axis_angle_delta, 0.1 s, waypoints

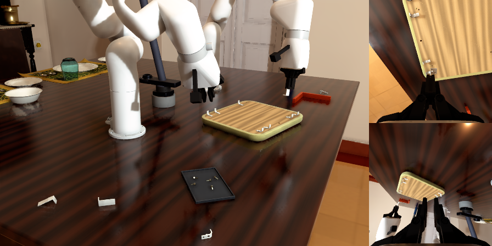R 359 -333 183, 0 55 -83, -96 -24 -16, 13. L 513 37 151, 0 -19 -98, -86 50 -10, 0. Camera 765 -1201 454, -45 82 -35, 88 48 0

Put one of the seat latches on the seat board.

right position: -0.8 -3.0 -0.4; rotation: -0.80 -0.22 0.55 3.5
left position: 0.8 0.0 -1.2; rotation: 0.64 0.08 0.76 8.1; gripper: 0.0
